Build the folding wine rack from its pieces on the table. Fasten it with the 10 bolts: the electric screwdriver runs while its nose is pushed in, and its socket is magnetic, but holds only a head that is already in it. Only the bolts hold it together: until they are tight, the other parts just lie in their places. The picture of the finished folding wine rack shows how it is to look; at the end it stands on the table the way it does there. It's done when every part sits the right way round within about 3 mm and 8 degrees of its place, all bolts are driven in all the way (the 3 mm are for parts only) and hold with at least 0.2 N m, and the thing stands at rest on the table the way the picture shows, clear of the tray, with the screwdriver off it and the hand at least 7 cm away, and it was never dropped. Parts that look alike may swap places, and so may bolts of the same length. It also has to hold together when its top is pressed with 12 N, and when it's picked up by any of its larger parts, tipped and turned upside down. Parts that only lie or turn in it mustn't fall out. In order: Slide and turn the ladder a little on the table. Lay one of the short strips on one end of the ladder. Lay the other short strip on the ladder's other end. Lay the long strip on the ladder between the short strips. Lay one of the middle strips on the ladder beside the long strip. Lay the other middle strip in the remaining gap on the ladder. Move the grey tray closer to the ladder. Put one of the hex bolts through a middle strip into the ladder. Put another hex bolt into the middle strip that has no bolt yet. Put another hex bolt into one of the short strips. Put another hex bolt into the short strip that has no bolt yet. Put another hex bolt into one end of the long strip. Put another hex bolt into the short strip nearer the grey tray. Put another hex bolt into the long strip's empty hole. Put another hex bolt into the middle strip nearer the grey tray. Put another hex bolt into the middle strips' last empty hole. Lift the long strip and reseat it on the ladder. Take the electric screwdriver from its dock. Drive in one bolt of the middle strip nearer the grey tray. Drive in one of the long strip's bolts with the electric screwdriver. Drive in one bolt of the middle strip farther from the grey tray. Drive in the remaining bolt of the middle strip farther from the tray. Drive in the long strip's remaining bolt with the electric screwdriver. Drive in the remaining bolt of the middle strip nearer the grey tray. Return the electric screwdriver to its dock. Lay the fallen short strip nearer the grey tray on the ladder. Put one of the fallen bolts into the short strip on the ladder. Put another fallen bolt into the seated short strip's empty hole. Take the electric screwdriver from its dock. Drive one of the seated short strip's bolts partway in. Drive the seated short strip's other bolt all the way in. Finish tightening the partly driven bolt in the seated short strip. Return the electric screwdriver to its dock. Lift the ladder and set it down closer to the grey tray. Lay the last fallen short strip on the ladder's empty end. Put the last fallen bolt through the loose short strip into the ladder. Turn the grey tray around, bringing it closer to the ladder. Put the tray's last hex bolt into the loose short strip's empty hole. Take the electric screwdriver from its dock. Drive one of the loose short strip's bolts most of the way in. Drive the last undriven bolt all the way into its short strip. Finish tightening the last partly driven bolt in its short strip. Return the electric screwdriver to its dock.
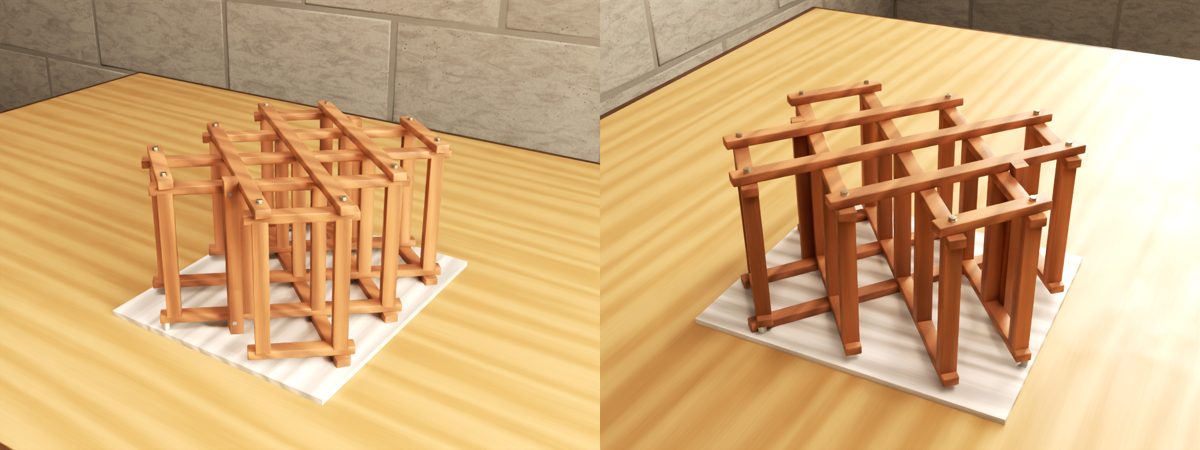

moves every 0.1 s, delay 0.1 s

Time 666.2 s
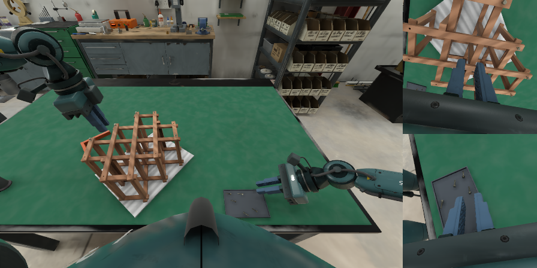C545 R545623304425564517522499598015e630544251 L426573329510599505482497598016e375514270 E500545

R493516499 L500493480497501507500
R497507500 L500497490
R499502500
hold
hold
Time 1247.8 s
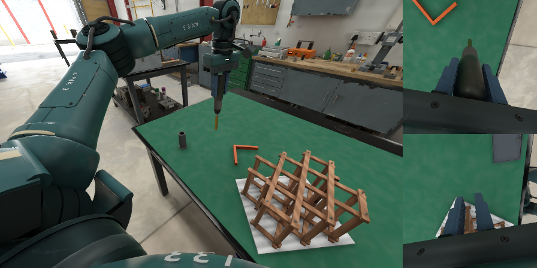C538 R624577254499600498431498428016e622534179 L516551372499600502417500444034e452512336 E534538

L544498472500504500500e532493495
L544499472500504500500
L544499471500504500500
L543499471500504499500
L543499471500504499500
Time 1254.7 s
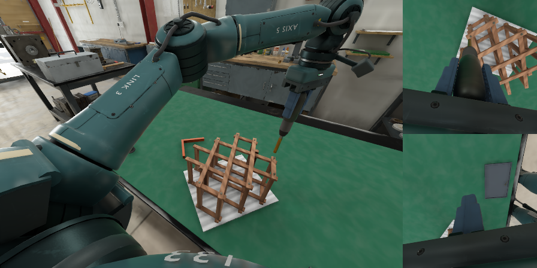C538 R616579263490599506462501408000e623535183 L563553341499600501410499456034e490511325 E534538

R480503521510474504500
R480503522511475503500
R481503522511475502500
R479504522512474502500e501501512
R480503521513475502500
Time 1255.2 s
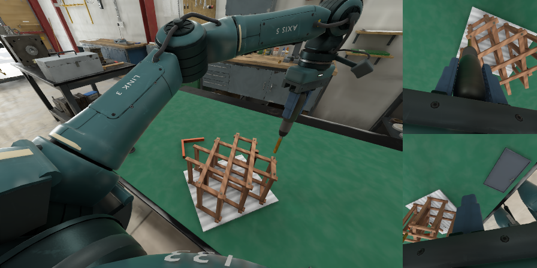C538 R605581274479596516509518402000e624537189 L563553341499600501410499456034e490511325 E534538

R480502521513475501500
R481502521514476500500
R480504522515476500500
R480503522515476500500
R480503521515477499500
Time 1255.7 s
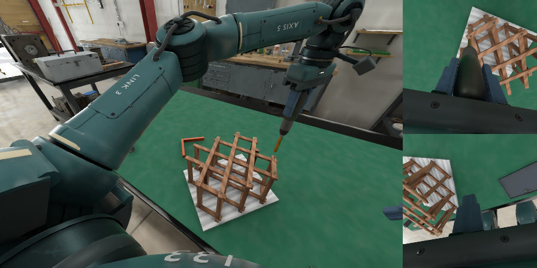C538 R594581285467591527549541423000e625538195 L563552341499600501410499456034e490511325 E534538

R481502521516477498500
R481502522517477498500
R481502521518478497500
R481502521518479497500
R481502521519479496500
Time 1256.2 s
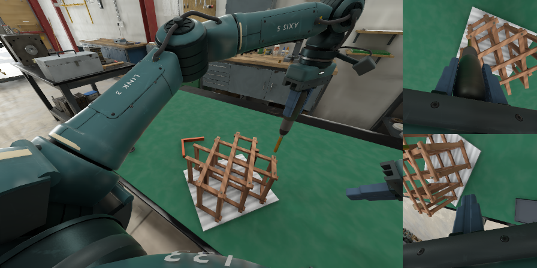C538 R584583296457582537576555465000e625542203 L563552341499600501410499456034e490511325 E534538

R481503522519480496500
R481503521520480496500
R480502521520481495500
R480502521521482495500e496511514
R481502521521482494500
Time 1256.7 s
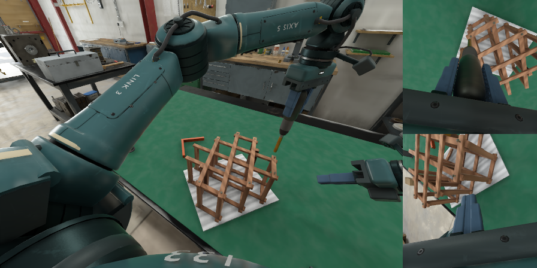C538 R574584307447571546584552515000e624549211 L563552341499600501410499456034e490511325 E534538

R481502521522482494500
R481503521522483494500
R481502521523485493500
R481502521524485492500
R482503520526484492500
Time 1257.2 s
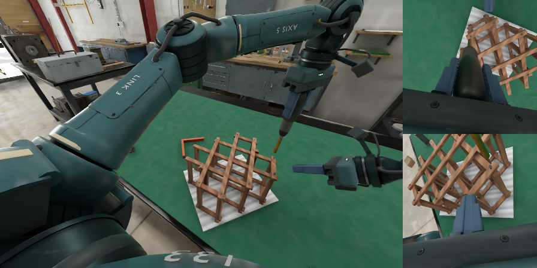C538 R566587318439559553578531554000e621558219 L563553341499600501410499456034e490511325 E534538

R484504518524486492500
R488508513515492495500
R493510508
R497512503
R500511500
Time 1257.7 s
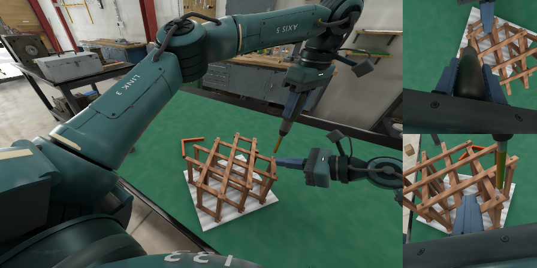C538 R558591327434547558566499576000e616567225 L563553341499600501410499456034e490511325 E534538

R500508499
R499505500
R499505500
R500506500
R500506500
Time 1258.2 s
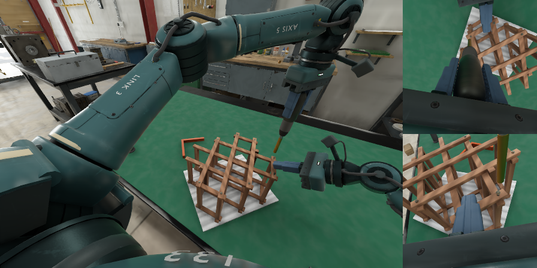C538 R558595327434547559566499575000e615569225 L563553341499600501410499456034e490511325 E534538

R500505500
R500505499
R500505499
R501507499
R501508500
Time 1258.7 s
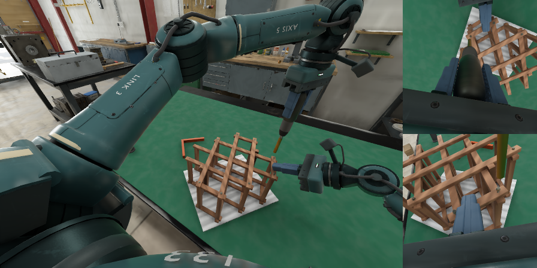C538 R558597327434546559566498575000e615570224 L563553341499600501410500456034e490511325 E534538

hold
R500508499
hold
hold
hold
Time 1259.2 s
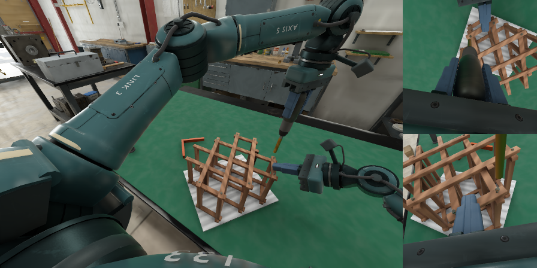C538 R558597328434545559566498575000e615571224 L563553341499600502410500456034e490511325 E534538

hold
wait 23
L501502499
L501506498
L502509497
L502509497
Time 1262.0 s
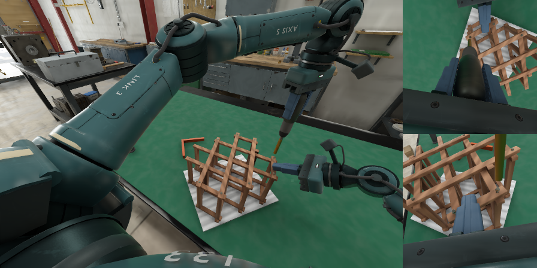C538 R558597328434545560566498575000e615571224 L563554340499600502410500456034e490512326 E534538

L501508498
L500506500
L500505501
L501505500
L501506500
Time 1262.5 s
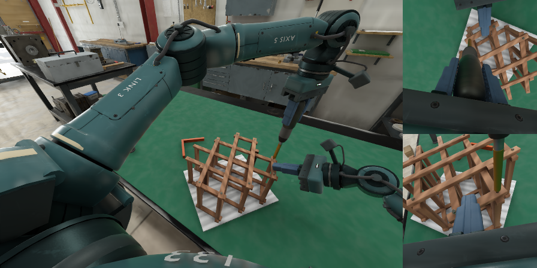C538 R558597328434545560566498575000e615571224 L563558339499600501410499456034e490513327 E534538

hold
L501504501
hold
L501504501
L501505501
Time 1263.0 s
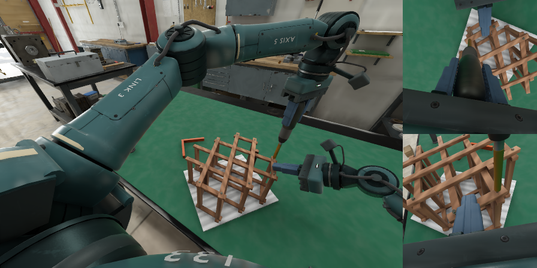C538 R558597328434545560566498575000e615571224 L563558339499600502410499456034e490514327 E534538

hold
hold
hold
L501505501
hold
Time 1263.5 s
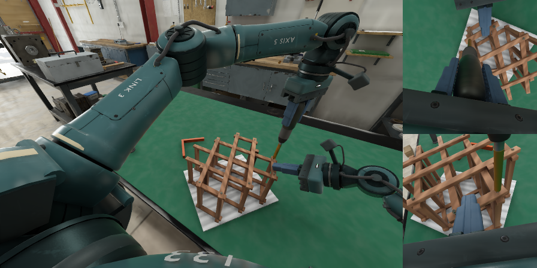C538 R558597328434545560566498575000e615571225 L564558339499600502410499456034e490514327 E534538

hold
hold
L500505500
hold
hold
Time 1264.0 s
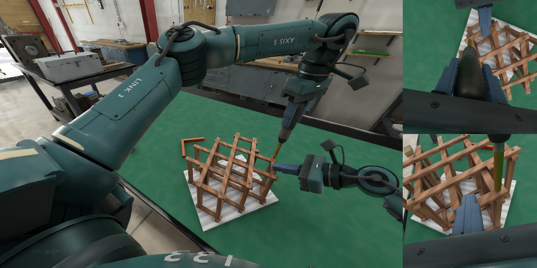C538 R558597328434545560566498575000e615571225 L563559339499600502410500456034e490514327 E534538

L501505501
hold
hold
hold
hold
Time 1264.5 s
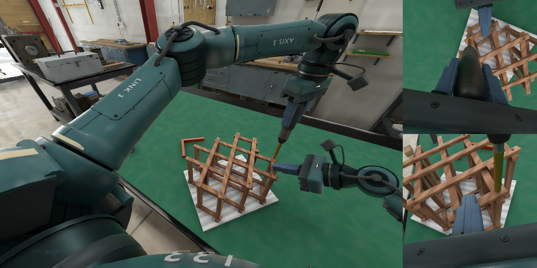C538 R558597328434545559566498575000e615571225 L563559339499600502410500456034e490514327 E534538

hold
hold
Le501522508
hold
L501503501
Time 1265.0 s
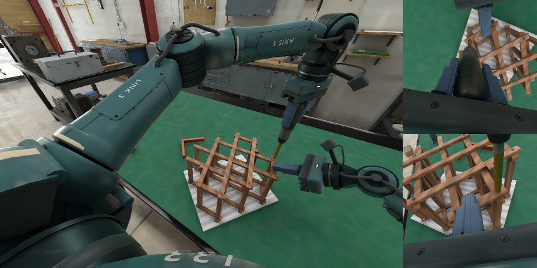C538 R558597328434545559566498575000e615571225 L563559339499600502410500456034e490517328 E534538

L501500501
L501498500
L501496500
L500494500
L500491500
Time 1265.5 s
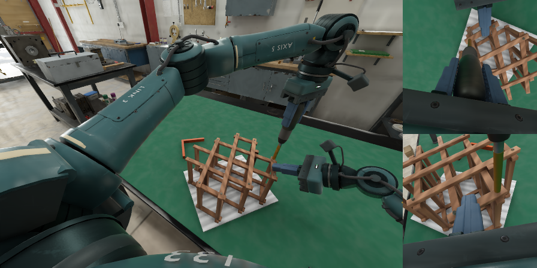C538 R558598328433545559566498575000e614571224 L563559339499600502410499456034e490519328 E534538

L500491500
L501492500
L501494501
hold
L500499501
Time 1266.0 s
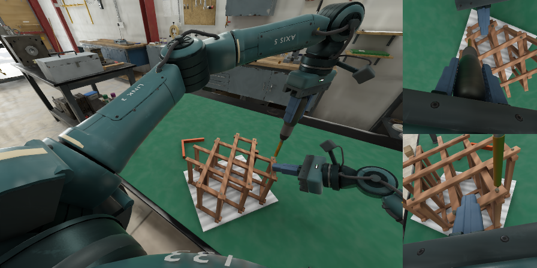C538 R558598328433545559566498575000e614571224 L564555339499600502410500456034e491517327 E534538

hold
hold
hold
hold
hold
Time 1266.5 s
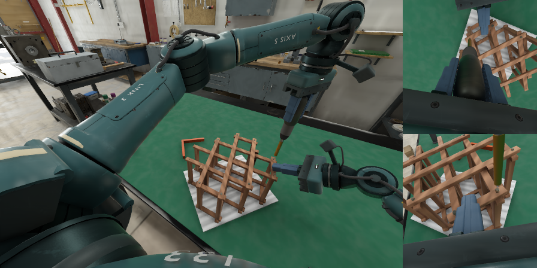C538 R558598328433545559566498575000e614571224 L563555339499600502410500456034e491517327 E534538

hold
hold
L500499500
R500507499 L499498500
R500505499 L497498501
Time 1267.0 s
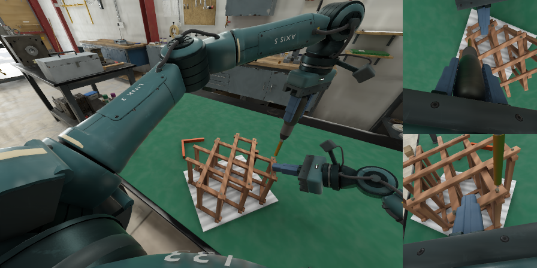C538 R558598328433545559566498575000e614571224 L563555339499600502410500456034e491517327 E534538

R500500499 L491497501
R500494499 L484497500
R500487499 L480497496500501499500
R500483500 L480497491
R500484501 L488498482
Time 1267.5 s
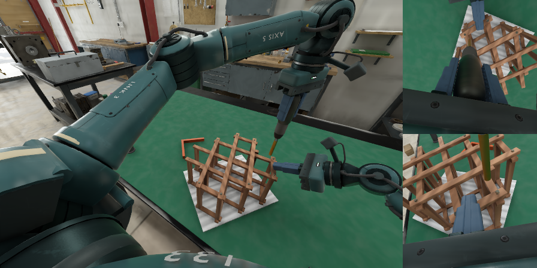C538 R558595327434547559566499575000e615569224 L557554338499600502410500456034e484517331 E534538

R501485502500499500500 L497499475
R501490503499490499500 L504499471
R501494505499479499500 L506499472
R501498507499473499500 L505500480
R501500507500472500500 L503500489
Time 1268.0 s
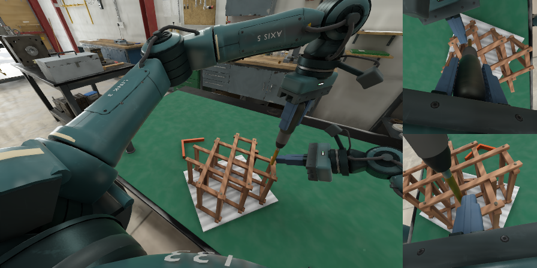C538 R558589329426548548554499584000e613567231 L555553326499600502410500457034e482516331 E534538

R501502506501476501500
R501507504501482501500
R501511503500490501500
R501514501
R501515500
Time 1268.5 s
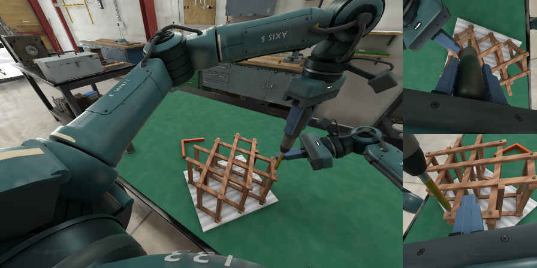C538 R559591332413546518519499598000e602565249 L556553323500600501410500457034e483516331 E534538

R500515500
R500513500
R500511500
R500508500
R500507500
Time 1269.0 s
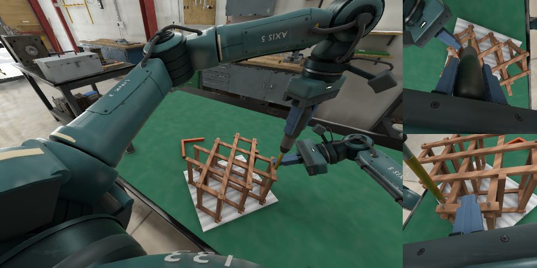C538 R560597332413546517519499598000e600567249 L556553323500600501410500457034e483516331 E534538

hold
R501508500
hold
hold
R500508499
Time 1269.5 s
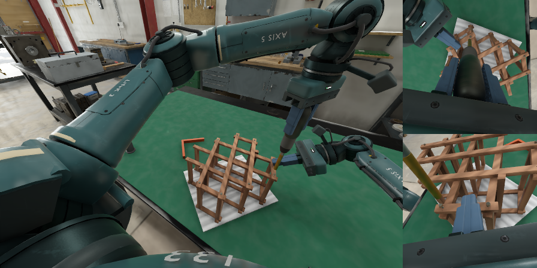C538 R560598332413545518519498598000e600568250 L556554323500600502410500457034e483516331 E534538

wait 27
L501503499
L501507497
L501509497
L501509498
L501507499
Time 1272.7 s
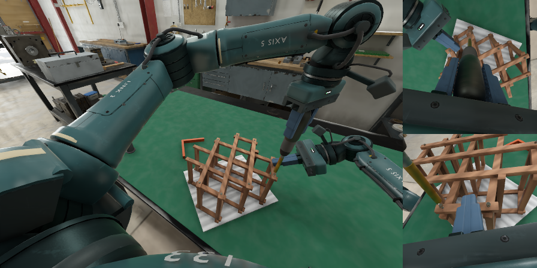C538 R560598332412545518519498598000e600568250 L556556322500600502410500457034e483517331 E534538

L501506500
L500506501
L500505501
L501506500
hold
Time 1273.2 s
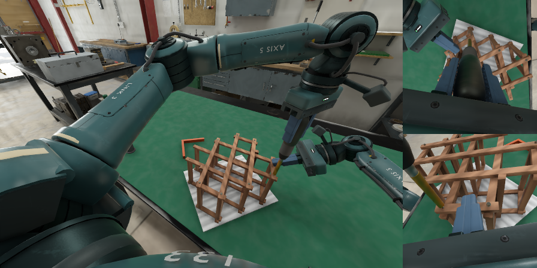C538 R560598332413545518519498598000e600568250 L557559322500600502410501456034e483518332 E534538

hold
hold
hold
hold
L501505501
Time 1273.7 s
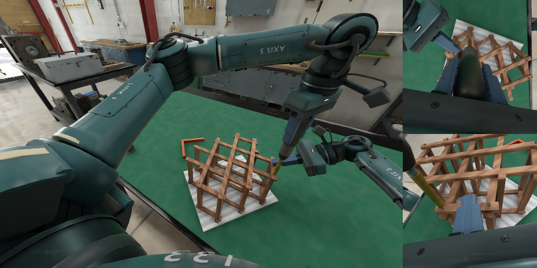C538 R560598332412545518519498598000e600568250 L557559322500600502410501456034e483518332 E534538

hold
L501504501
hold
hold
hold
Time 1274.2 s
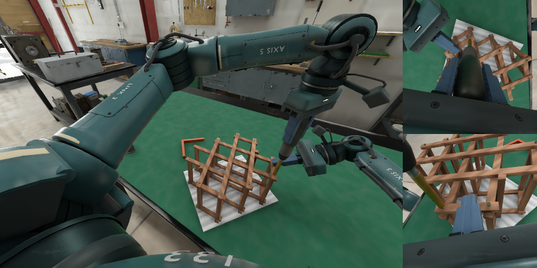C538 R560598332412545518519498598000e600568250 L557559322500600502410500456034e483519332 E534538

L500505500
hold
hold
L501504501
hold
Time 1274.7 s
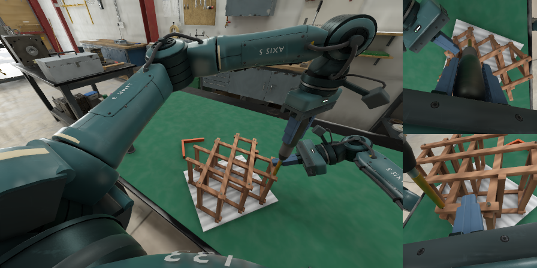C538 R560598332412545518519498598000e600568250 L557559322500600502410501456034e483519332 E534538

hold
hold
hold
hold
hold
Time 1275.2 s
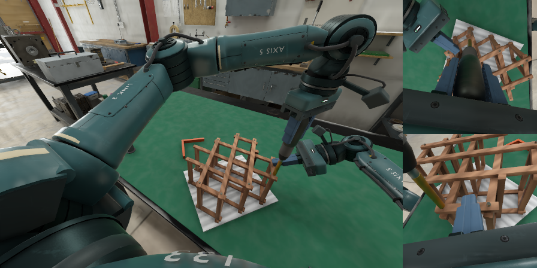C538 R560598332412545518519498598000e600568250 L557559322500600502410501456034e483519332 E534538

Le503520504
hold
hold
L500504501
hold
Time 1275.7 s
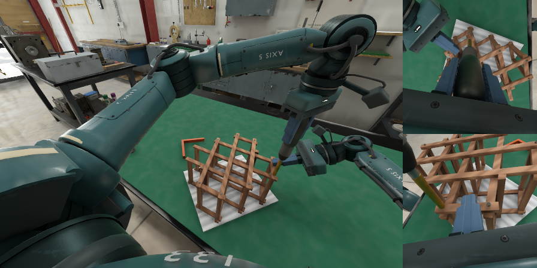C538 R560598332412545518519498598000e600568250 L557559322500600502410501456034e484523333 E534538

hold
hold
hold
hold
L500505501
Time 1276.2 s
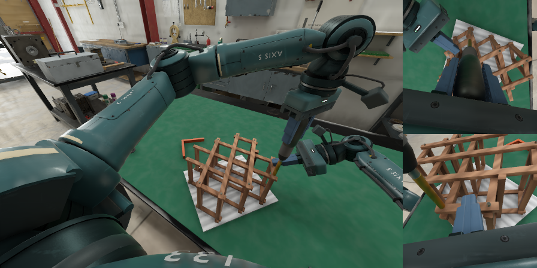C538 R560598332412545518519498598000e600568250 L557560322500600502410501456034e484523333 E534538

hold
hold
hold
hold
hold
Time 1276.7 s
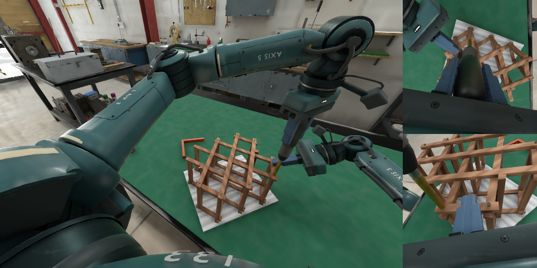C538 R560598332412545518519498598000e600568250 L556560322500600502410501456034e484523333 E534538

hold
L501505501
hold
hold
hold
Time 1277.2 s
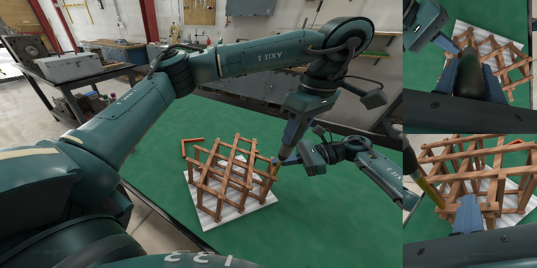C538 R560598332412545518519498598000e600568250 L557560322500600502410501456034e484524333 E534538

hold
hold
hold
hold
L500505501
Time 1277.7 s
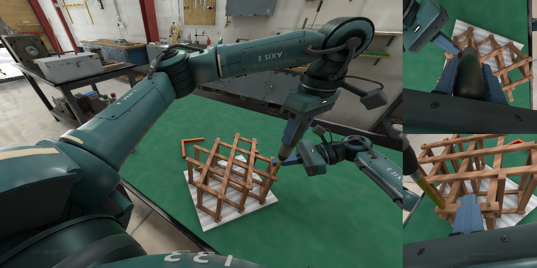C538 R560598332412545518519498598000e600568250 L557560322500600502410501456034e484524333 E534538

hold
hold
hold
hold
hold
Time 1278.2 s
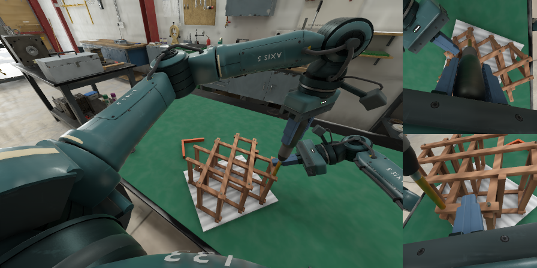C538 R560598332412545518519498598000e600568250 L557560322500600502410501456034e484524333 E534538

hold
hold
hold
L501505501
hold
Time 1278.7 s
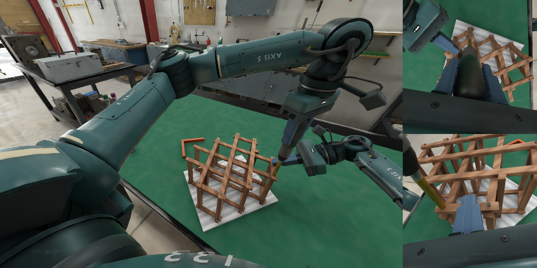C538 R560598332412545518519498598000e600568250 L557560322500600502410501456034e484524333 E534538

hold
hold
hold
L500504501
hold
hold
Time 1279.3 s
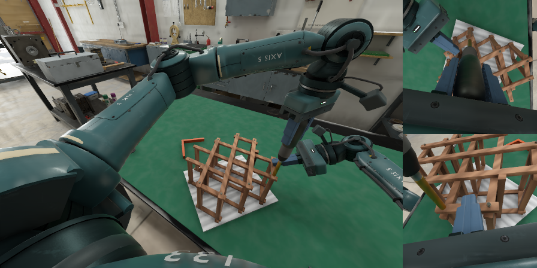C538 R560598332412545518519498598000e600568250 L557561322500600502410501456034e484524333 E534538

Le503513501
hold
hold
L500502501
L500500500e499495500
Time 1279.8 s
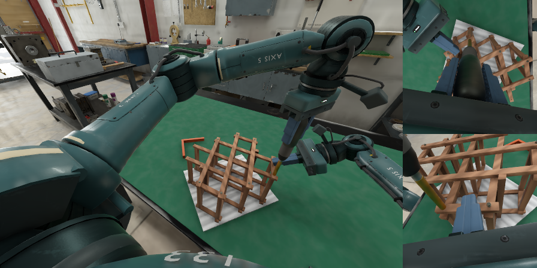C538 R560597332412545518519498598000e600568250 L557560322500600502410501456034e484526333 E534538

L501498501
L501496501e499490498
L500494501
L500492500e498488497
L500491500
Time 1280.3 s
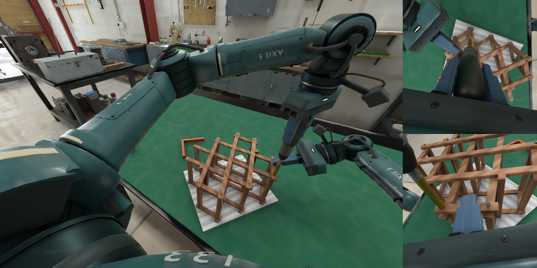C538 R560597332412545518519498598000e600568250 L557559322500600501410500456034e484523333 E534538

L501491500e499487497
L501493501
hold
hold
hold
